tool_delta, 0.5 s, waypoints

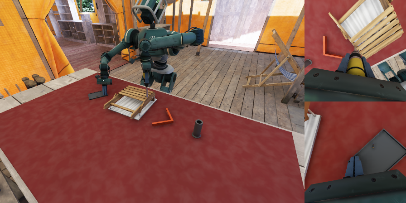R -405 580 959, -4 89 -46, -100 0 9, 2. L -46 382 790, -1 100 0, -18 0 98, 34. Base. Camera 598, -1 57 82, 100 2 0

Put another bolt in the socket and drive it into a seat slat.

R500500501501499500502 L500500504500500500466 B500500500
